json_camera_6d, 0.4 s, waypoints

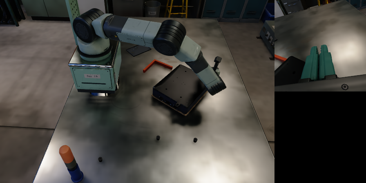R 357 -141 1127, 6 -51 86, 100 9 -2, 6. Camera 831, -1 -71 -71
{"arm": {"position": [0.357, -0.141, 1.127], "rotation": [0.068, -0.858, -0.510, 0.996, 0.088, -0.015], "gripper": 0.006}}

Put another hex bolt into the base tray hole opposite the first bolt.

{"arm": {"position": [0.399, -0.097, 1.109], "rotation": [0.021, -0.798, -0.602, 0.982, 0.130, -0.139], "gripper": 0.004}}
